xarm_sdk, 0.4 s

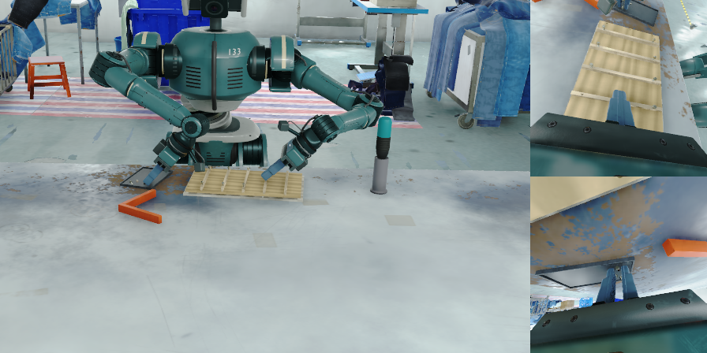R 454 -166 21, -11 -62 -78, 99 -17 0, 12. L 458 157 40, -8 -73 -68, -99 11 0, 0. Base. Camera 2244 73 705, -94 4 -35, 3 100 3
right.set_servo_cartesian([453.9, -165.9, 20.5, 179.8, 39.0, 80.0])
right.set_gripper_position(94)
left.set_servo_cartesian([458.0, 156.9, 40.0, -180.0, -47.1, -96.5])
left.set_gripper_position(0)
base.move(0.0, 0.0, 0.0)

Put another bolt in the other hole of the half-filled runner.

right.set_servo_cartesian([453.8, -165.6, 16.9, 179.8, 38.8, 80.1])
left.set_servo_cartesian([457.7, 157.4, 37.0, -180.2, -46.9, -96.3])
